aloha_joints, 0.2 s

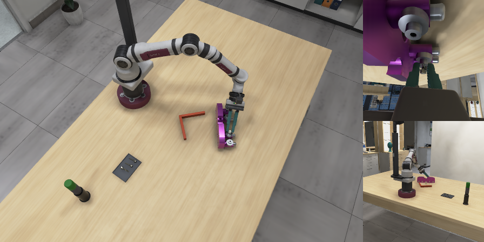R joints -24 64 68 -75 77 -75, 525 42 58, 25 -68 -69, 94 34 0, 13. Camera 629 -577 1158, -25 43 -87, 86 51 0
[-0.420, 1.125, 1.190, -1.306, 1.337, -1.316, 0.17]

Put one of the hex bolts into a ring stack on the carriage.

[-0.420, 1.128, 1.190, -1.307, 1.332, -1.312, 0.00]
